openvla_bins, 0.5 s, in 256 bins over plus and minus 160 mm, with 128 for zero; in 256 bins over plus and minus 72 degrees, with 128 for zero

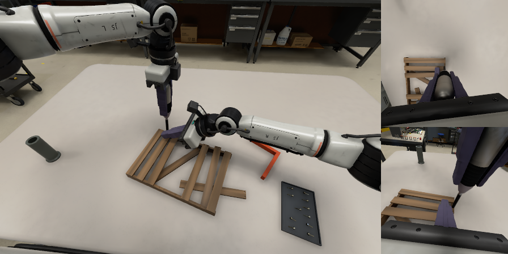R -93 29 580, -76 17 62, 35 -69 63, 0. L -84 -65 527, -7 66 74, 24 -71 66, 36. Base. Head 6 48. Camera 510, 0 -67 -74

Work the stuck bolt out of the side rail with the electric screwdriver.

128 128 128 128 128 128 0 128 128 128 128 128 128 52 128 128 128 128 128
